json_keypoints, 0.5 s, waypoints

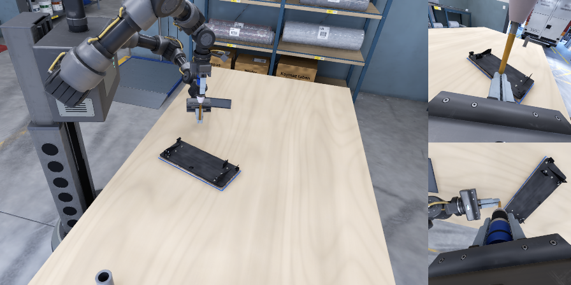R 481 -1 1022, 0 0 -100, 17 -99 0, 35. L 481 10 865, 0 -98 -22, -100 0 0, 2. Base. Camera 402 -1124 1575, 11 80 -59, 99 -9 6
{"right": {"points": [481.5, -1.8, 1141.9, 476.7, 26.0, 1022.0, 486.0, -28.7, 1021.8]}, "left": {"points": [480.7, 127.1, 891.2, 469.7, 10.1, 864.6, 491.9, 10.1, 864.7]}, "base": [0.0, 0.0, 0.000]}

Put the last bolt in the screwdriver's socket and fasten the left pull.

{"right": {"points": [480.7, -2.2, 1145.8, 477.1, 20.9, 1025.9, 484.7, -23.9, 1025.7]}, "left": {"points": [480.5, 131.3, 893.8, 463.4, 14.5, 866.3, 497.3, 14.4, 866.3]}, "base": [0.0, 0.0, 0.001]}
